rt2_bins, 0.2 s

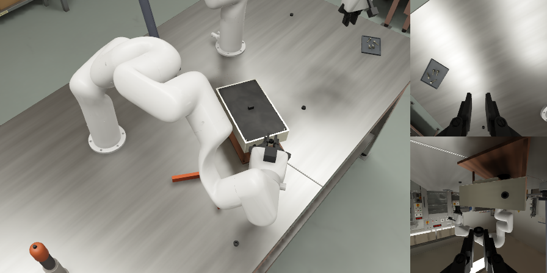R 541 -82 162, -48 86 -19, -87 -49 0, 15. L 430 560 199, 0 0 -100, -46 -89 0, 23. Camera 857 -725 1065, -41 46 -79, 75 67 0

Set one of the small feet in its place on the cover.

0 130 163 131 150 141 146 231 128 128 128 128 128 128 190
